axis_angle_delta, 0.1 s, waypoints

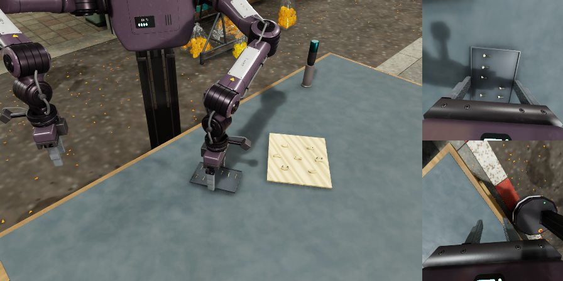R 504 -332 155, 0 0 -100, -100 0 0, 44. L 551 108 18, 0 0 -100, 84 -54 0, 96. Base. Camera 1271 -79 772, -75 18 -64, 24 97 -1

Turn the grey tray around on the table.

right position: 0.0 0.1 0.0; rotation: 0.14 -0.03 -0.99 0.4; gripper: 4.5
left position: 0.0 0.0 0.3; rotation: 0.00 0.01 1.00 13.1; gripper: 8.6
base: 0.0 0.0 0.0
